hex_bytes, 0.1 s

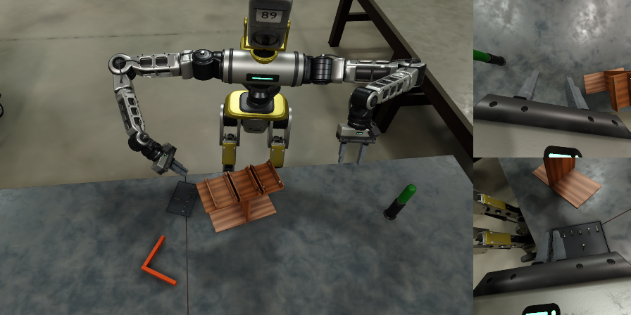R -175 1020 732, 71 70 -13, -19 1 -98, 6. L 394 818 644, -2 91 -42, -100 0 4, 50. Base. Camera 1880, 2 78 62, 100 -3 0

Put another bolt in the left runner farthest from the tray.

8F381D7897D673178BFFF8008008008008008008BF800800800
